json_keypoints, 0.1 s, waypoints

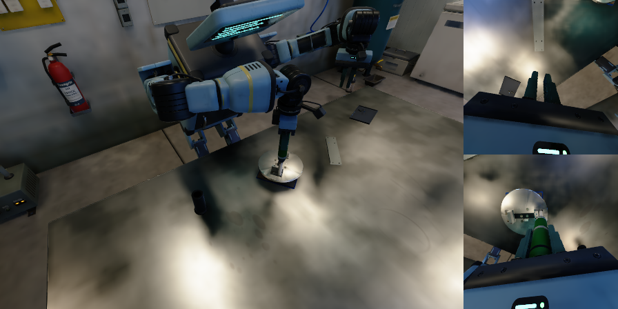R 491 3 202, 0 0 -100, 72 -69 0, 29. L 408 371 267, 0 0 -100, -83 -56 0, 13. Base. Camera 894 -411 674, -65 35 -68, 52 85 -5
{"right": {"points": [491.0, 4.0, 322.0, 472.8, 20.6, 201.9, 508.4, -13.6, 202.0]}, "left": {"points": [408.3, 371.7, 386.7, 394.7, 362.3, 266.7, 422.1, 380.7, 266.7]}, "base": [0.0, 0.0, 0.000]}

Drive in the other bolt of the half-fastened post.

{"right": {"points": [491.1, 3.8, 334.0, 483.9, 10.6, 214.0, 498.5, -3.6, 214.0]}, "left": {"points": [409.1, 371.6, 387.0, 395.4, 362.5, 267.0, 422.8, 380.9, 267.0]}, "base": [-0.2, 0.4, 0.000]}
